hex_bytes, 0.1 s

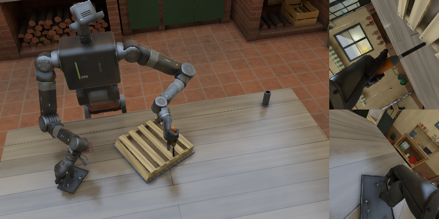R -558 1396 980, -9 99 -7, -79 -11 -60, 2, tips 17 34 106, 18 60 108, 6 43 74, -10 40 66, -21 39 59. L 38 1215 1073, 85 31 -43, 47 -8 88, 0, tips 65 -96 78, 22 -30 72, 6 -28 61, -11 -27 54, -28 -40 70. Base. Camera 1415, -3 68 73, 100 4 0

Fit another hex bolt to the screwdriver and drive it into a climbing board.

800800800800800800F9780080080080080080080080080080080080080080080080880780B800800800FFF800800800800800800800800800800800800800800800800800800
